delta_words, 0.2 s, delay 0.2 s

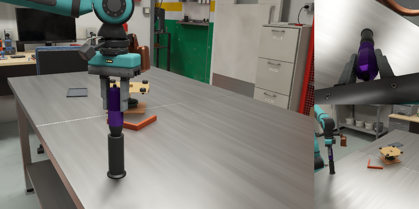R -94 215 693, 0 100 0, -94 0 34, 34. Base. Camera 398, 1 29 96, 100 -2 0

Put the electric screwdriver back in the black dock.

R down 5 close 11 B500500500
